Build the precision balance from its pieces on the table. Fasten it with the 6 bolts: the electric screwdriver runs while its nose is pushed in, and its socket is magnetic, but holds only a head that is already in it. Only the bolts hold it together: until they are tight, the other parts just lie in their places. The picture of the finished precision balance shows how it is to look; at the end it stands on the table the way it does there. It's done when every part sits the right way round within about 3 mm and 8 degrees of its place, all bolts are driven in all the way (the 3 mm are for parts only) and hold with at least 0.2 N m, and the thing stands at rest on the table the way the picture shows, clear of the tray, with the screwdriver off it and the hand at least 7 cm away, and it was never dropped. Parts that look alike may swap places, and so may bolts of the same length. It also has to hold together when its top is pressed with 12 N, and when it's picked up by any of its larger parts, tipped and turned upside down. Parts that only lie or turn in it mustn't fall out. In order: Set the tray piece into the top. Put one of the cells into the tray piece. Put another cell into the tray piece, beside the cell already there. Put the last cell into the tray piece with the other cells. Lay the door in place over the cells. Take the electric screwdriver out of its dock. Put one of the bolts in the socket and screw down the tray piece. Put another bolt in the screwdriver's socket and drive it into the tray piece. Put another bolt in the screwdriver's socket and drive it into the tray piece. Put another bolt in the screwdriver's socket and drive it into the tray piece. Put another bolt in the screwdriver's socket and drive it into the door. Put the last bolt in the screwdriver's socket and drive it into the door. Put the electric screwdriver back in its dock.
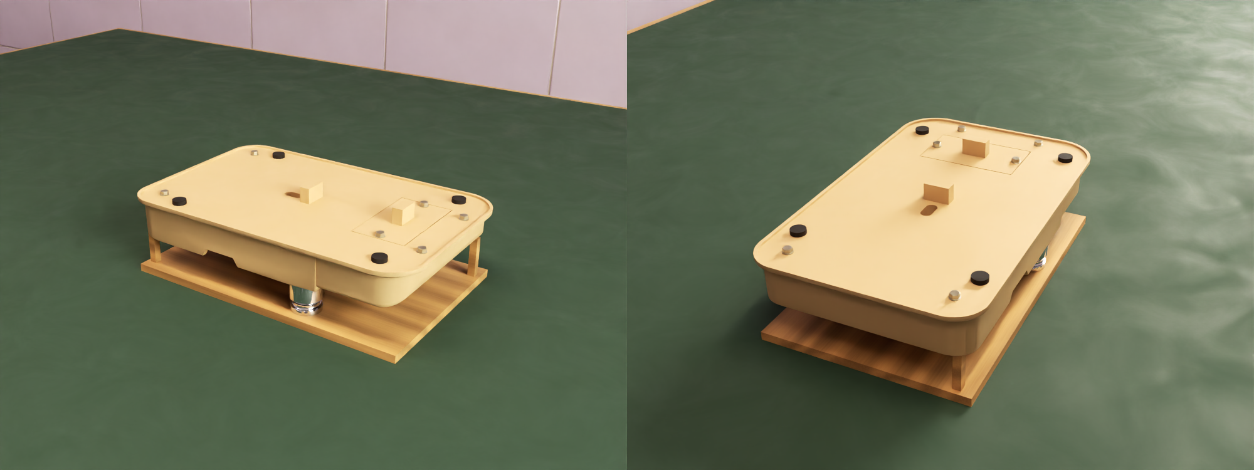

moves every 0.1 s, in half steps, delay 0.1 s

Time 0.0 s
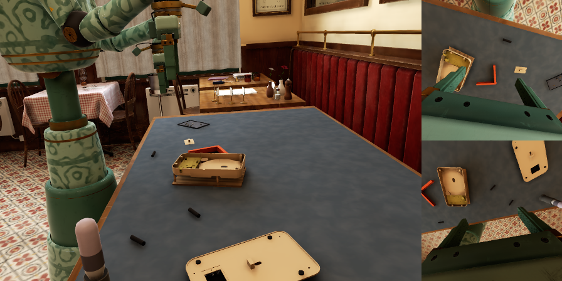C518 R477523447500600500504500400110e415492477 L455548549500600500496500600110e390500582

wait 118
E501500
E514494
E539484
E564474
E574471
E560476
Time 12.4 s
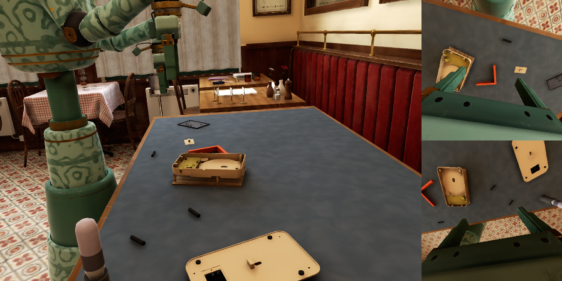C518 R477523447500600500504500400110e415492477 L455548549500600500496500600110e390500582

hold
hold
hold
hold
hold
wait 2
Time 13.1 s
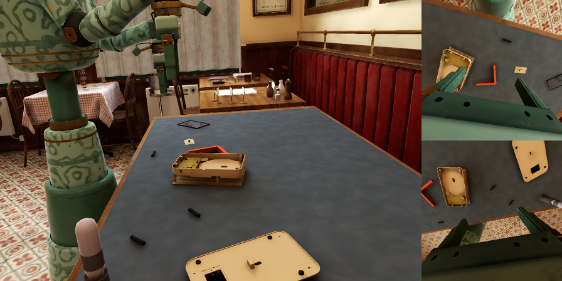C518 R477523447500600500504500400110e415492477 L455548549500600500496500600110e390500582

hold
L500500504500502500500
L501500522500510500500
L502502544500520500500
L501502564500528500500
L503500580500534500500
L502498596500540500500
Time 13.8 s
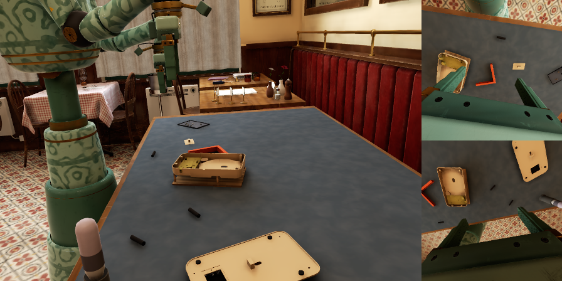C518 R477523447500600500504500400110e415492477 L455548557500600500509500600110e390500589

L501498606500544500500
L501498610500544500500
L503498612500544500500
L507498610500546500500
L509498608500546500500
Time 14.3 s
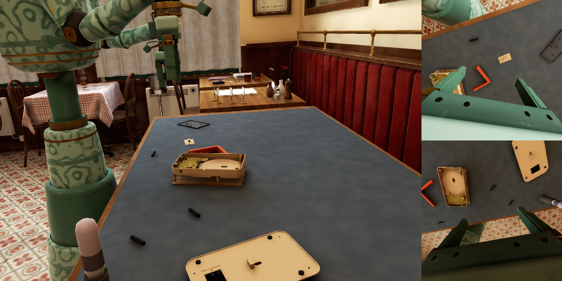C518 R477523447500600500504500400110e415492477 L456547586501600500548500587110e388497613

L510500605500546500500
L509500607500546500500
R498498500 L509498608502544500500
L511496609502544500500
L506498596500540500500
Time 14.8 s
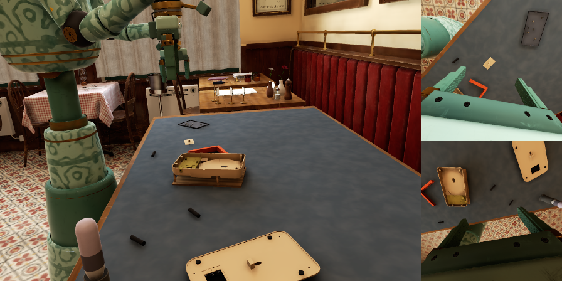C518 R477523447500600500504500400110e415492477 L458547616500600500581500559110e388488632

L504498584500536500500
L503498570500530500500e499484520
L504498552500522500500
L501498530502512500500
L500498510502504498500
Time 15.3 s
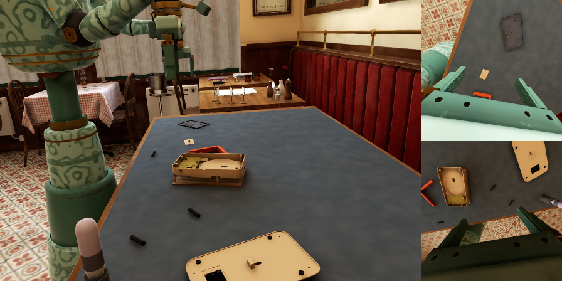C518 R477523447500600500504500400110e415492477 L460547637500600500595500531110e389482640

hold
hold
hold
L500500498
R496502494496498502500
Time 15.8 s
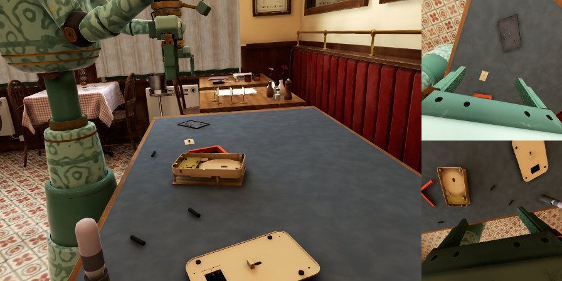C518 R477523447500600500504500400110e415492477 L460547638500600500595499530110e388482641

R493502484488496503500
R487502471480494507500
R482502459472492509500
R478500449462488510500e484508497
R476492441453486514500
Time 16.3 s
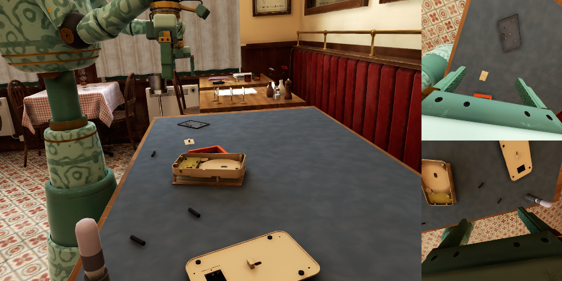C518 R474524440495598482510483402110e413494475 L460547638500600500595499530110e388482641

R475482433445482518500
R479468427439478519500e474512491
R483452427431474521500
R493434436425468523500e466514491
R502414450417464526500e462514492
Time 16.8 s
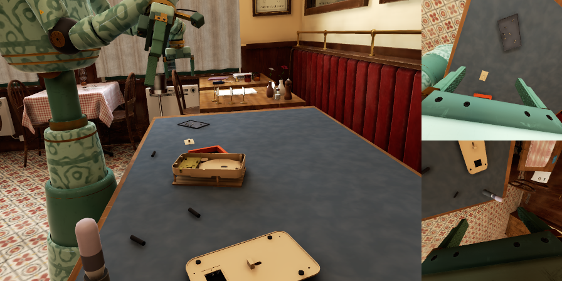C518 R468515422489571431535437430110e407496473 L460547638500600500595499530110e388482641

R515398473411460526500e458514488
R532386503407454528500e455516484
R544384538405448532500e453514484
R557392569406446536500e453510482
R569414577416448544500e465506476
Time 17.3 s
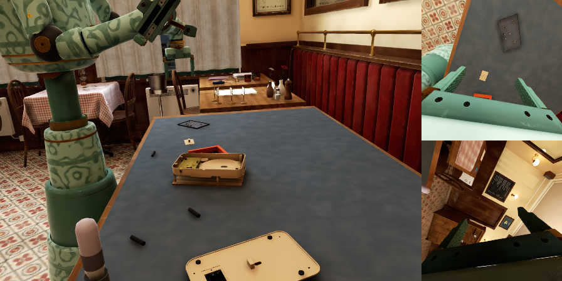C518 R475490420513504401565425506110e396500470 L460547638500600500595499530110e388482641

R577440563428458555500e481504473
R584460554431466563500e493500472
R586474556429468563500e497498470
R583486566427468561500e497498470
R579500575421468561500e497498468
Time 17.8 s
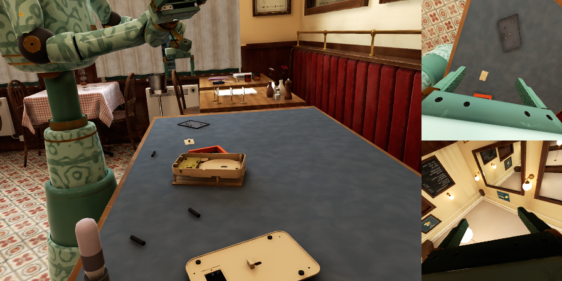C518 R498474439564461434572500570110e391501464 L460547638500600500595499530110e388482641

R569514583420468557500e497496468
R560528589416466552500e497496468
R550540590410464546500
R540552590398464544500
R528564585388464537500
